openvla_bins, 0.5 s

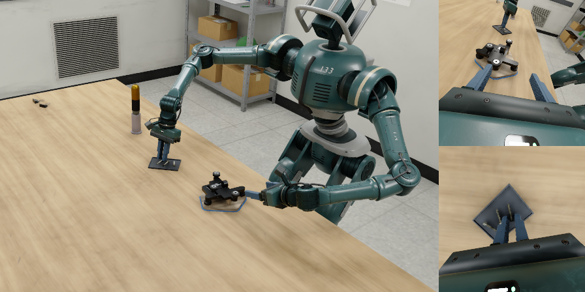R -219 41 1836, -17 94 31, -83 -31 47, 14. L 128 139 1542, -60 -5 80, 78 -26 57, 80. Base. Camera 948, 6 -88 -48

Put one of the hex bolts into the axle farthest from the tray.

128 132 130 128 128 128 32 128 128 128 128 128 128 186 128 128 128
